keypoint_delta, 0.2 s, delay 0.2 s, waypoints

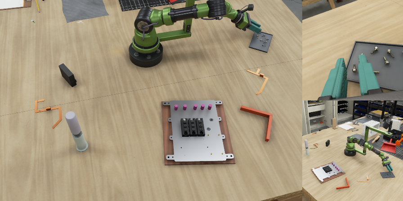R 570 994 1244, 88 47 -6, -7 0 -100, 23. Camera 1033, 0 79 61, 100 0 0

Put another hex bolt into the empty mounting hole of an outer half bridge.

R505513500499501489500501509
